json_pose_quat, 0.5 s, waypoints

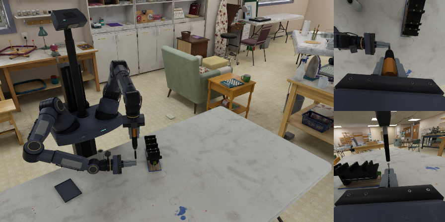R 582 70 126, 42 90 -6, 90 -43 -1, 2. L 588 77 316, -1 0 -100, 42 91 -1, 28. Base. Camera 1550 -423 1081, -70 52 -50, 59 81 1
{"right": {"position": [0.582, 0.070, 0.126], "rotation": [0.370, -0.616, -0.388, -0.578], "gripper": 0.002}, "left": {"position": [0.588, 0.077, 0.316], "rotation": [0.005, -0.217, -0.976, 0.002], "gripper": 0.028}, "base": [0.000, 0.000, 0.000]}

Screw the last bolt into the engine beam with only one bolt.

{"right": {"gripper": 0.000}, "left": {"position": [0.588, 0.078, 0.311], "gripper": 0.000}}
